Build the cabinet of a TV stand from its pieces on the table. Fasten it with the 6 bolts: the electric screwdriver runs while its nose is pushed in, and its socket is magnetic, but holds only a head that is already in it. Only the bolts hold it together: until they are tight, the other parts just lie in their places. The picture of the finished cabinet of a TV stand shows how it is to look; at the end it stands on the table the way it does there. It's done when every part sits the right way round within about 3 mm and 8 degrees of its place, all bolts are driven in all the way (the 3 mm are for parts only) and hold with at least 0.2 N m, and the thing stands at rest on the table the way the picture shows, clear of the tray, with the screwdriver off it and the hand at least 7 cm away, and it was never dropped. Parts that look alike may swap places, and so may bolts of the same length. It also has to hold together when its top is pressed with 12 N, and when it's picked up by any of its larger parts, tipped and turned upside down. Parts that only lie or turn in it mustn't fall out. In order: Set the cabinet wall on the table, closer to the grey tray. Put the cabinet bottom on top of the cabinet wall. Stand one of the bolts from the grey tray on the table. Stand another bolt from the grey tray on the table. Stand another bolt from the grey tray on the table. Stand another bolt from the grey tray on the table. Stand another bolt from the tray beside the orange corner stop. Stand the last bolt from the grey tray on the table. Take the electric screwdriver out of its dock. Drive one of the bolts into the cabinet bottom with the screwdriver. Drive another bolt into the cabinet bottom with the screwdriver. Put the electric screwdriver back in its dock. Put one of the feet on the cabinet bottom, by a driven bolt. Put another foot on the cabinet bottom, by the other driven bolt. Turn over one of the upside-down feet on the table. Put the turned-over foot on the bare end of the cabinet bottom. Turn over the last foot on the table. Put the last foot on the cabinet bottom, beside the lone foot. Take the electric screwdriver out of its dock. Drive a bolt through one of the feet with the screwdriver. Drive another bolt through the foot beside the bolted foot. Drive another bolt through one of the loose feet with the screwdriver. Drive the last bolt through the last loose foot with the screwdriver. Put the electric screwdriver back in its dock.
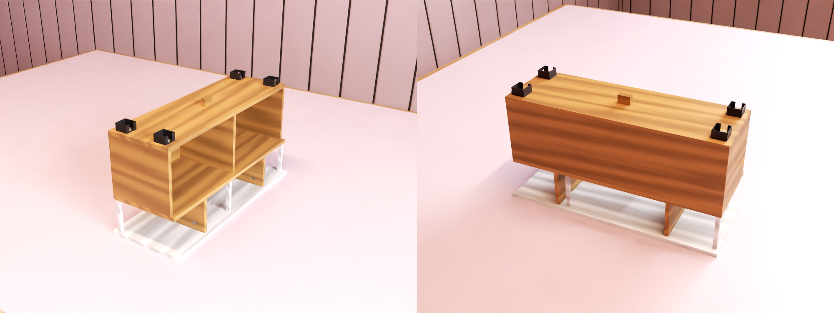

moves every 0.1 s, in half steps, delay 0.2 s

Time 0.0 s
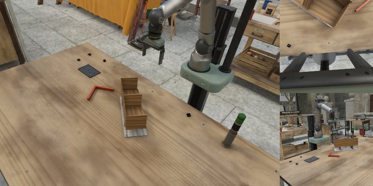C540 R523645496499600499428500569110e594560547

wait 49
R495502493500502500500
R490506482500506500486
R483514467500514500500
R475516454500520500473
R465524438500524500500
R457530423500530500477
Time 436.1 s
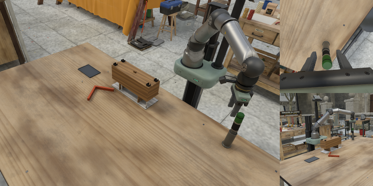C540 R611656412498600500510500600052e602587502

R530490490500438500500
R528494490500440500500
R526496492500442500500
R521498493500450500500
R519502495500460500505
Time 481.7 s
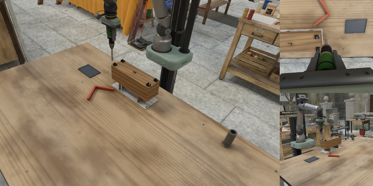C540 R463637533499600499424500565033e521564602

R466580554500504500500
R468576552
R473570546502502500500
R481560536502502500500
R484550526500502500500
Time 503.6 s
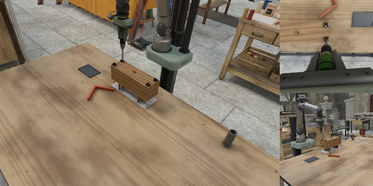C540 R480636534499600499421500562033e532560606

R502484502
R497480510
R491480517
R484490528500502500500
R478504539500504500500
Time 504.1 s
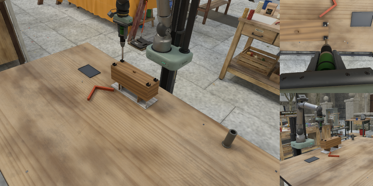C540 R480632535499600499421500562033e533560607

R475524549500504500500
R469542556500504500500
R467560558502504500500
R467574556502504500500
R468580554500504500500
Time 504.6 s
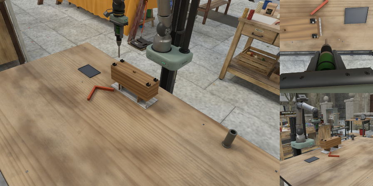C540 R473639548499600499424500565033e535559610

R468578554500504500500
R472576552500504500500
R477572545
R483560536500502500500
R488544525
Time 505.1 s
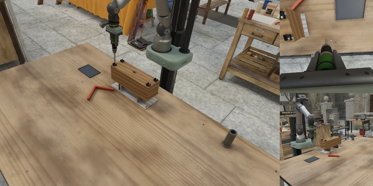C540 R464661562500600499426500567033e529560611

R494528515502502500500
R497516508
R498506502
R500500502
hold
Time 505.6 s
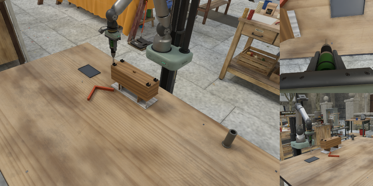C540 R462671567499600500427500568033e523562610

hold
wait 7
R505502505
R511504510
R512504512
R507502507
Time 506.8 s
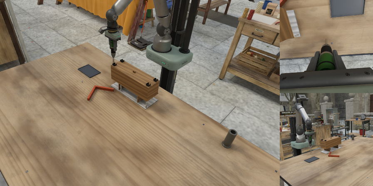C540 R462671568499600500427500568033e523562610

R504500503
hold
hold
hold
hold
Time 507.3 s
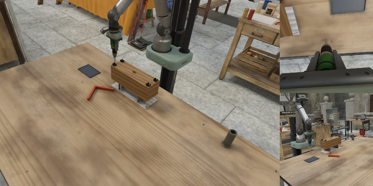C540 R464672570499600500427500568033e525561610

hold
hold
hold
R500500502498500500500
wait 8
R500500500
R500506500
R500508500
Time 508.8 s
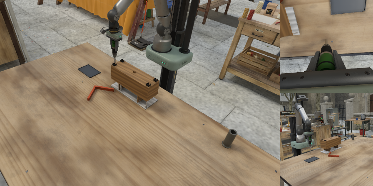C540 R464673570500600499427500568033e525561611

R500504500
hold
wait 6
R500502500500504500500
R500502500500516500500
R500502500500530500500
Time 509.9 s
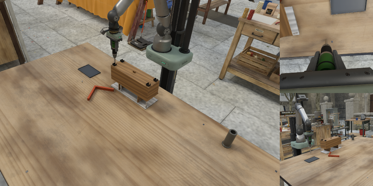C540 R464674570500600499427500568033e524562610

R500502500500544500500
R500502500500552500500
R500502498502550500500
R500498498502542500500e496500501
R500498500500530500500
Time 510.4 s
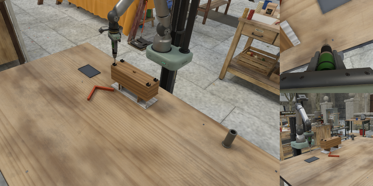C540 R464674570499600500457500590033e525562610

R500500502500516500500
R500500500500504500500
hold
hold
hold
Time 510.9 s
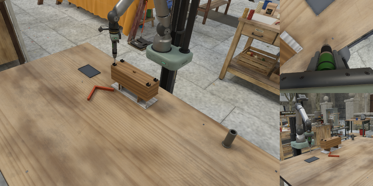C540 R464674570499600500475499597033e524562610

hold
hold
hold
hold
hold
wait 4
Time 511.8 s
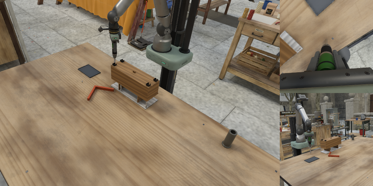C540 R464674570499600500474500597033e524562610

hold
hold
hold
hold
hold
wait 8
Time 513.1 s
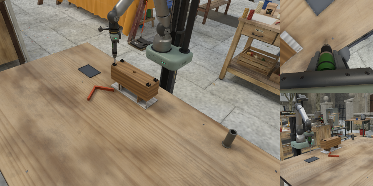C540 R464674570499600500474500597033e524562610

hold
hold
hold
hold
R500498500
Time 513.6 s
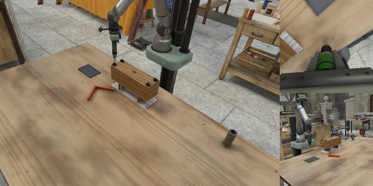C540 R464674570499600500474500597033e524562610

R500494500
R500486498
R503478496
R505468491500498500500
R511454483500496500500
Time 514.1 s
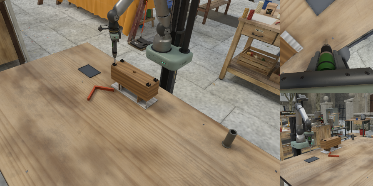C540 R464672569499600500474500597033e525561610

R516442474500496500500
R519432468500494500500
R524426461500492500500
R527420454500492500500
R530418450500492500500
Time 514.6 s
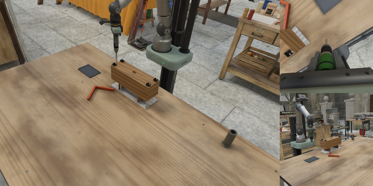C540 R468657563499600500470499595033e532559611

R528420448500492500500
R530424446500490500500
R532428446500490500500
R535438441498490500500
R538450435498488500500
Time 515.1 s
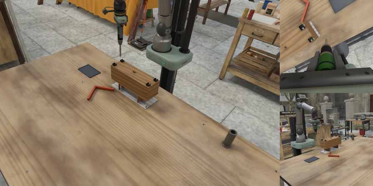C540 R475637550499600501463499593033e538558611

R541466427500486500500
R544480422500486500500
R547490418500486500500
R547494416498486500500
R549496414498484500500
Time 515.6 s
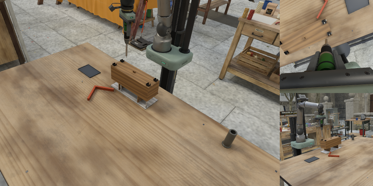C540 R488625529499600500451499587033e536559606

R549498412500484500500
R550500410500486500500
R551500413498486500500
R551498415498484500500e481532439
R549496416500484500500
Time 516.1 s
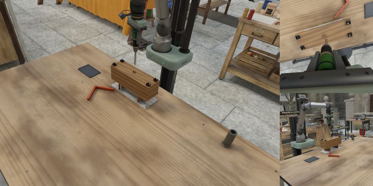C540 R502625504499600500439499579033e529564592

R544502422500486500500
R541508431498488500500
R532510446498492500500
R524510461498494500500
R516510476
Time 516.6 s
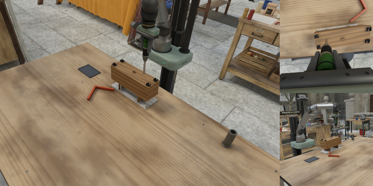C540 R514626483499600500429500570033e526574574

R506508489500498500500
R501506496500498500500
hold
hold
hold
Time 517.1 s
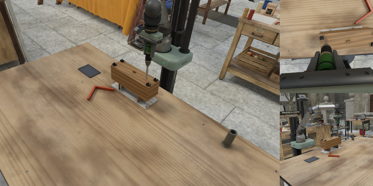C540 R517629478499600499427500568033e527578568

hold
hold
hold
hold
hold
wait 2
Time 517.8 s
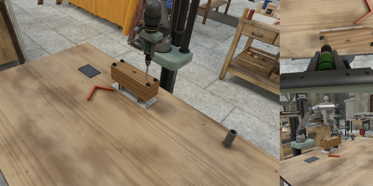C540 R517629478499600499427500568033e527578568

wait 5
R503498496
R510500489
R519506479
R522506477
R514504488
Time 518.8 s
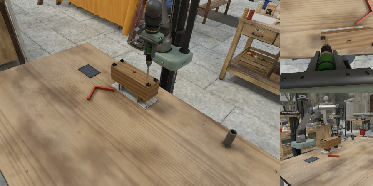C540 R518629476499600499427500568033e527578567

hold
hold
R500498500
hold
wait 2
R500498500
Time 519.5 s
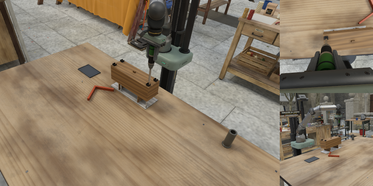C540 R521630474499600499427500568033e528580564

R500506500
R498518498502500498500
R498522498
R498514500
hold
hold
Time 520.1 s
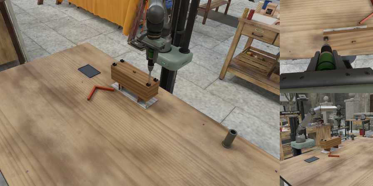C540 R521634474500600500427500568033e527581563

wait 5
R502500500
R504502503498500502500
R502502502
hold
hold
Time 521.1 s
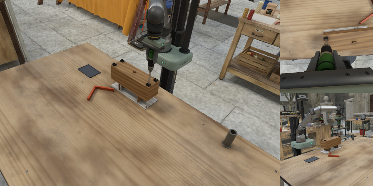C540 R521634474500600500427500568033e527580564

hold
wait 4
R502498500
R502498500500500502500
R502498500
hold
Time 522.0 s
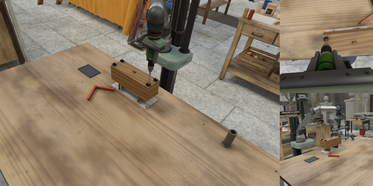C540 R521635474499600499427500568033e527580564

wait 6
R500500500
R500506500
R500510500
R500514500
hold
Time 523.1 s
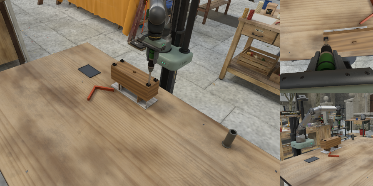C540 R521635474498600499427499568033e528580565

R500508500
R500508500
hold
R498510500
hold
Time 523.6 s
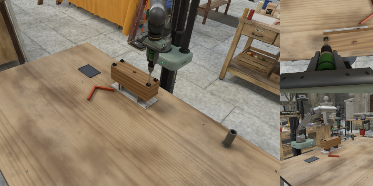C540 R521636474498600499427499568033e528580565

hold
R500510500
hold
hold
hold
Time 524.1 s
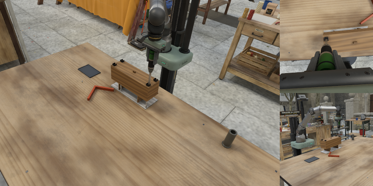C540 R521636474498600499427500568033e528580565

R498510500
hold
hold
R500512500
hold
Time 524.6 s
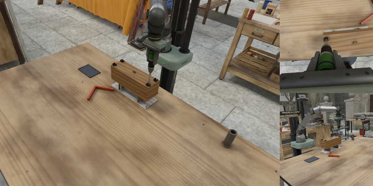C540 R521636474498600499427500568033e528580565

hold
hold
hold
R498512498
hold
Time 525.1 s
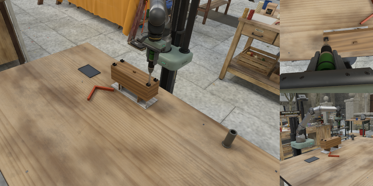C540 R521637474498600499427500568033e528580565

hold
hold
R500510500
hold
R500512500
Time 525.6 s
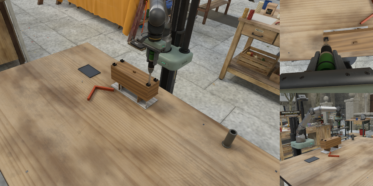C540 R521637474498600499427499568033e528580565

hold
R498510500
hold
hold
R500512500
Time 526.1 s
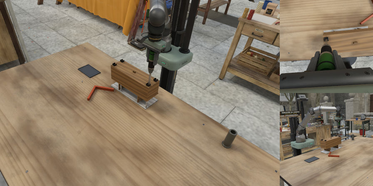C540 R521637474498600499427499568033e528580565

hold
hold
hold
hold
R498512500
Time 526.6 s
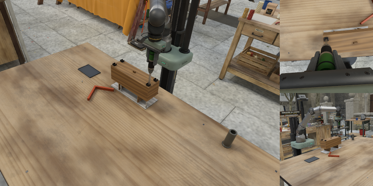C540 R521637474498600499427500568033e528580565

hold
hold
hold
hold
hold
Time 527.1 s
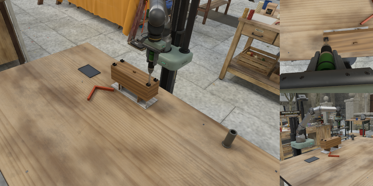C540 R521637474498600499426500568033e528580565

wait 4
R500508498500498500500
R503500496500492500500
R503492494500484498500
R503490494500484498500e507502495
hold
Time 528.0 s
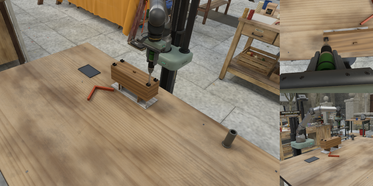C540 R521637474498600499426499567033e528580565

R504492499
hold
hold
hold
hold
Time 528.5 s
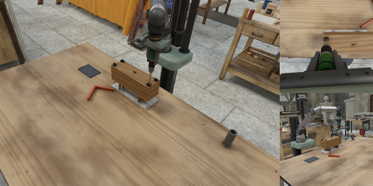C540 R522636473499600499421499561033e529580564

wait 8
R502496498498504500500
R503496494498508500500
R503496494500508500500
hold
hold
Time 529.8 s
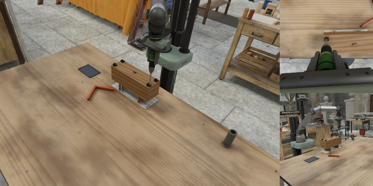C540 R522635473499600499423500563033e529580564

hold
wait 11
R500496502
R500490502
R500484502
R493480505
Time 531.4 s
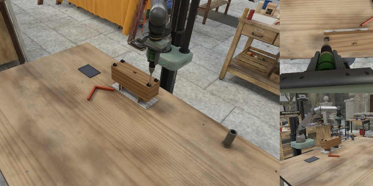C540 R522635473499600499424500565033e529581563

R484476510
R467476517500502500500
R450480523
R433486530
R420494535
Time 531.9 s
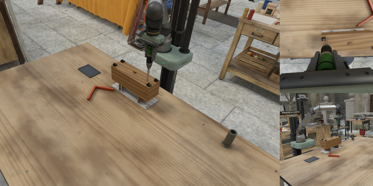C540 R517630475499600499424500565033e528580565

R412504537
R407514541500502500500
R407520541
R407526541
R409532539
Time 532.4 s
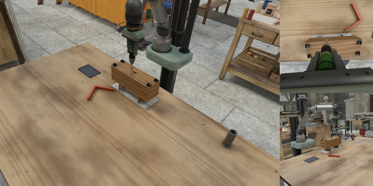C540 R493631486499600499425500566033e521577572

R411536539
R411538539500502500500
R413538540
R413540542
R415540540
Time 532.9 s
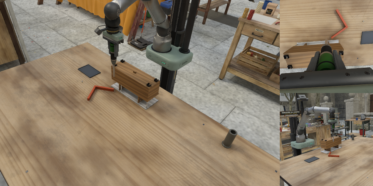C540 R468641497499600499425500566033e511579577

R413538540
R411538539
R411538539500502500500
R413538540
R415538538
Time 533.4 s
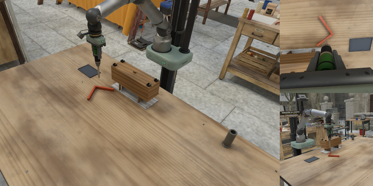C540 R443653508499600499425500567033e500585579

R415540538
R420540537
R426540533
R441534528
R457530520500502500500
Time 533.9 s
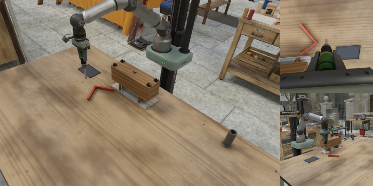C540 R420664518500600499426500567033e487597580

R474522512
R487516506
R496506501
hold
hold
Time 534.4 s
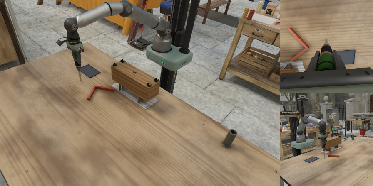C540 R411672522500600499426500568033e481606580

hold
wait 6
R504500503
R507502507
R508504511e512480502
R506502511
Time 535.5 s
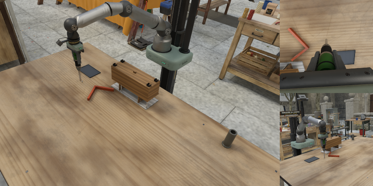C540 R412672522500600499426500568033e481605580

hold
hold
hold
hold
hold
